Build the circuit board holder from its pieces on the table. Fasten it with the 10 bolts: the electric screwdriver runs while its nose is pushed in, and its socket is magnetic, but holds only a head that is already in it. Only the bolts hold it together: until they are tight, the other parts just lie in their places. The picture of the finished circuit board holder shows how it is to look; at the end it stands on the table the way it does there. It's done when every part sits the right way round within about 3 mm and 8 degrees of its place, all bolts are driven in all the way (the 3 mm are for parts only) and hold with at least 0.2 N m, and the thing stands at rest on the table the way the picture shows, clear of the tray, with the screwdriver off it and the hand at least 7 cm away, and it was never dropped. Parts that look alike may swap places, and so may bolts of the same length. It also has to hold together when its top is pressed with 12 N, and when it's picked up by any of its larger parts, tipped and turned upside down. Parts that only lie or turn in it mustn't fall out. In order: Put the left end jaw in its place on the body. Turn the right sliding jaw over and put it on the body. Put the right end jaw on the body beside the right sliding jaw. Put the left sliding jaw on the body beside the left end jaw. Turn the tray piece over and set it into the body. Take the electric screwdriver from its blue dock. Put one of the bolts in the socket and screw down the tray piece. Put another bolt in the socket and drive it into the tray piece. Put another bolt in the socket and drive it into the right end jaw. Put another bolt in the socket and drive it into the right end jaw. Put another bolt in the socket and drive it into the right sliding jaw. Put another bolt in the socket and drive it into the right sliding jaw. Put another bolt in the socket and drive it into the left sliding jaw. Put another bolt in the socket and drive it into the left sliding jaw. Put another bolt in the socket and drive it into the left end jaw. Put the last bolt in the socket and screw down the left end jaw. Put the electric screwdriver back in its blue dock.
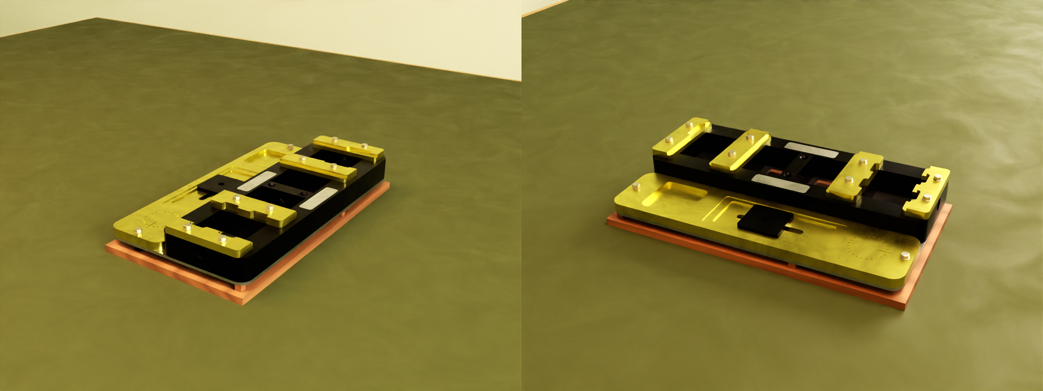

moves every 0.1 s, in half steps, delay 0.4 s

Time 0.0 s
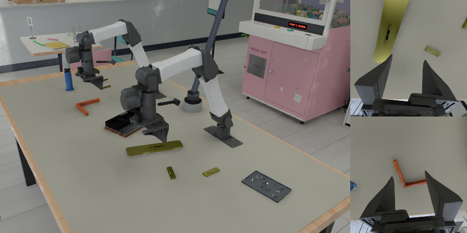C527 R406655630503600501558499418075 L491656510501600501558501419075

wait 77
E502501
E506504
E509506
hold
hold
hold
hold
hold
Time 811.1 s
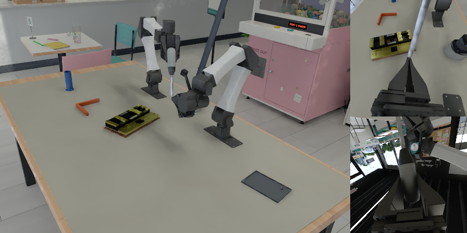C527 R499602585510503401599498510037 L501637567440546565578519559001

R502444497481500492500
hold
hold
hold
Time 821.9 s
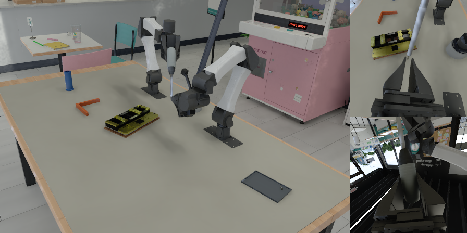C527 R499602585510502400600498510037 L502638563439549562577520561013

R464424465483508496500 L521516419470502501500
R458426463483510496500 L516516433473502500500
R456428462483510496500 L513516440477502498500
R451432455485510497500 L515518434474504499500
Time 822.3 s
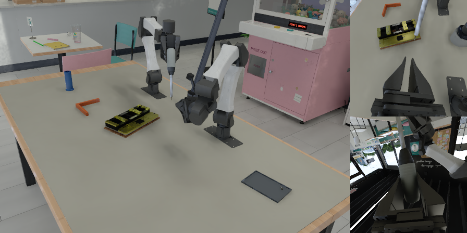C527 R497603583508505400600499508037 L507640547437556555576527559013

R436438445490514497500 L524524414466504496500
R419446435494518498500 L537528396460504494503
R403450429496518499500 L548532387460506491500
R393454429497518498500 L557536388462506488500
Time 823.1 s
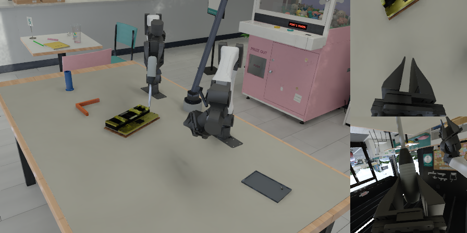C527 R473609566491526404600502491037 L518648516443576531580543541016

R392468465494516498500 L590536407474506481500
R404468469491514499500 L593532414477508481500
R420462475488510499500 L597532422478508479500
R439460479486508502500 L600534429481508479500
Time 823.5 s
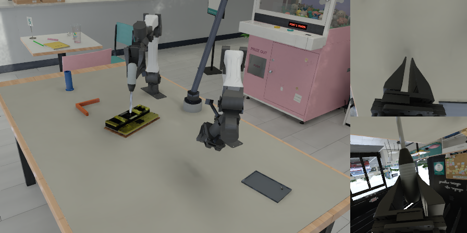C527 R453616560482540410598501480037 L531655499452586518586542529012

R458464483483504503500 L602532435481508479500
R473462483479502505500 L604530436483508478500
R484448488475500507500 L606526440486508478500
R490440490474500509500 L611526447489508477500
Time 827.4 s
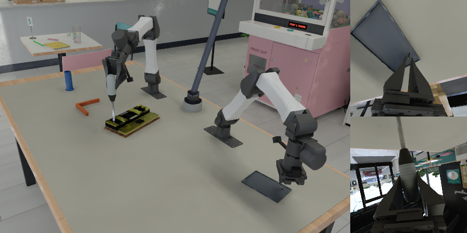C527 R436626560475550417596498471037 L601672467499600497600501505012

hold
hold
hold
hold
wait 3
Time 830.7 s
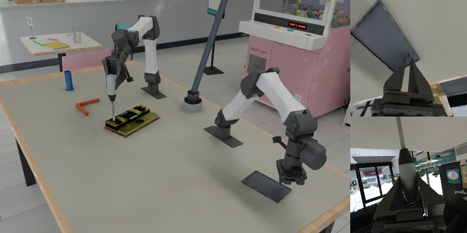C527 R436626560475550417596498471037 L602672467499600497600501506012

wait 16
R493416483 L502508494499500492500
R493422478471500509500 L497510493497498480500
R492430477474500509500 L496522499499496480500
R490440476477500508500 L493530503502498487500
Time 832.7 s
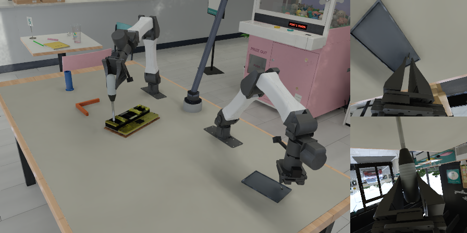C527 R436626560475550417596498471037 L602672467499600497600501506012

R491444474 L497526500502498494500
R490446473478500507500 L500520500
L498522503
R492448473 L495526504503500500500
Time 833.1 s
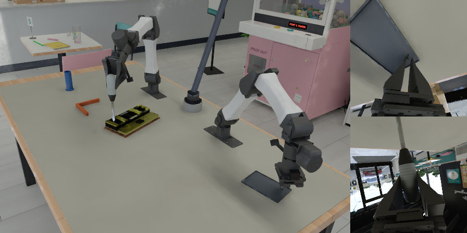C527 R436626560475550417596498471037 L601676467508600497599492507012

R492446473 L497528505
R490448473 L497528505503500502497
R490448473478500507500 L491526506504500505500
L484524508505500511500
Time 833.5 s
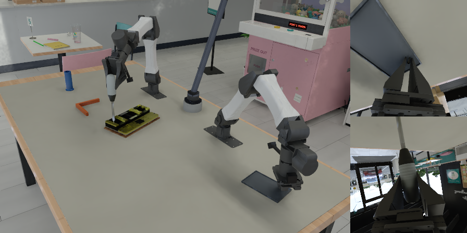C527 R436627560476550417596498471037 L601678467509600497599491507012

R492448473480500508500 L485516507503500510500
R492450473 L481506499499500504500
R490450473 L484508501500500507500
R489450475 L486514502503500517500
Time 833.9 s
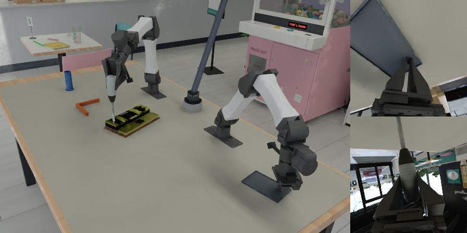C527 R436627560476550417596498471037 L601678467508600497599492507008

R490448473 L492516504502500521503
L496516502502502521503
R491446471 L496516502503502517497
hold
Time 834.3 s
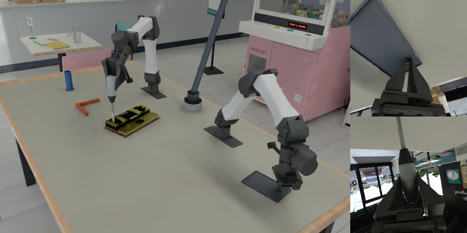C527 R436628560476551417596498471037 L601678467507600497599493507008

R491442471
hold
R488440472 L499516502502500504497
hold
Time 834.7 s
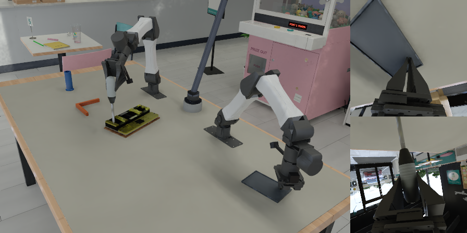C527 R436629559476551418596498471037 L601678467499600497600501506006

hold
hold
hold
hold
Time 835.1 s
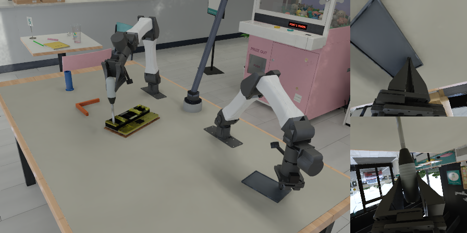C527 R436629559476551418596498471037 L601678467499600496600501506001

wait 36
R494452481481500506500 L500510503
R497474493490502503500 L499498502500500503500
R501500508499502502500 L500488500499500502500
R503522524507504497500 L502478497496500499500
R508548537516504494500 L503472495
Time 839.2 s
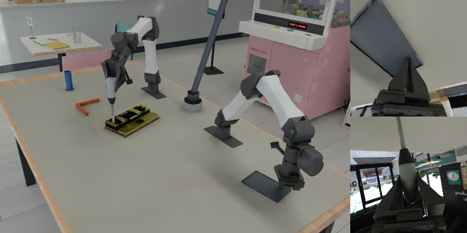C527 R436629559476551418596498471037 L601678467498600497600502506002

R516576546527502492500 L503470495494500498500
R519600560540502489500 L503468495
R520622575549502486500 L505470493493500495500
R523632582552502485500 L505474493493518495500
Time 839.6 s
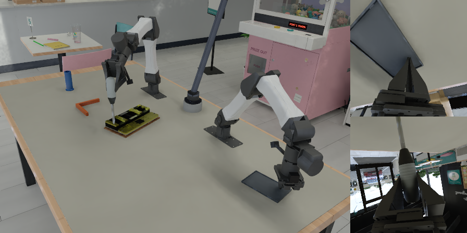C527 R436630560475551418595498470037 L600677468498600497600502506002

R524632581 L506478495495546497500
R523634578553502484500 L505482496496576495500
L500486497497596493500
R522636577 L496490499497604493500
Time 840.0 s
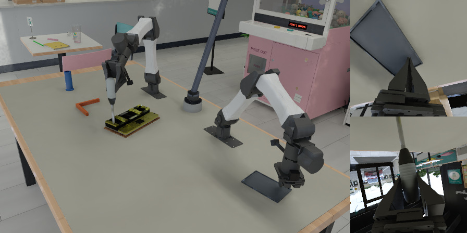C527 R436631560475551418595498470037 L600675467499600496600501503002

L496492499497606493500
L498492499497600493500
R523636575 L498492499499590494500
L496504499500566497500
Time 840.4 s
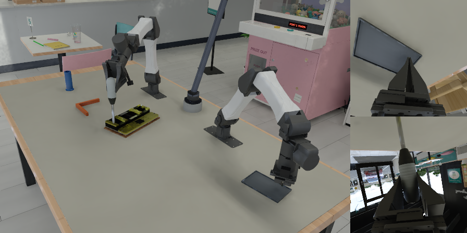C527 R436631561475550417595498470037 L601674467499600495586498450002

R523634575 L490522500503536500500
L487528501504514501500
R523636575 L490522500
L494522501
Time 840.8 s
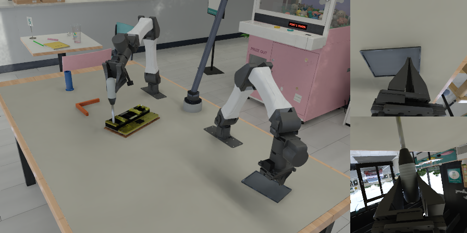C527 R436632561475550417595498470037 L601674467499600496545497411002

R524636573 L498526503
hold
R524638573 L498518503503502500508
hold
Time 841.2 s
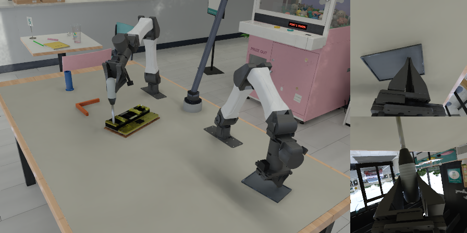C527 R436632560475550417595498470037 L599677467499600497541498409002

R524638573
hold
hold
hold
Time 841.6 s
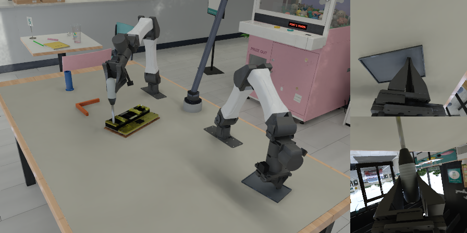C527 R436632560475550417595498470037 L599678467499600497540497409009

hold
L499496502500502500500
L500470497498502499500
R524638573 L499454494497502498500
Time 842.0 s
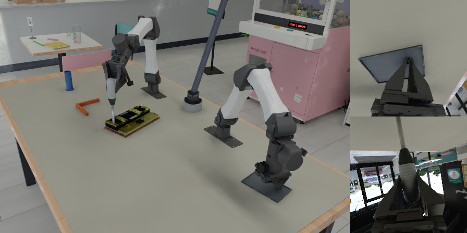C527 R436632560475550417595498470037 L600678467499600497540498409009

L500446493494500498504
R526638575 L501452491494484498500
L501464491494458498500
R524638576556500483500 L501474491494432501500
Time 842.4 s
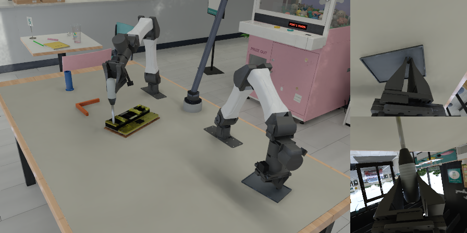C527 R436632560475550417595498470037 L599676467498600498540499408009

L499488494498416503500
L500500500502406504500
L500508503504398505500
L502508504503394507500
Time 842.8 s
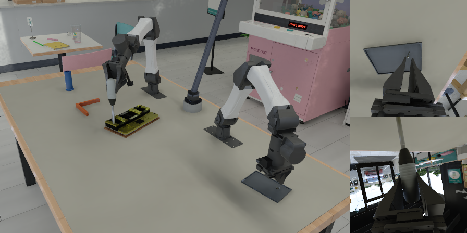C527 R436632561475550417595498470037 L599670466500600495560496420013

R526638575 L503504502503388507500
L503502500503384507500
L501502498501384506500
L500502500501384506500
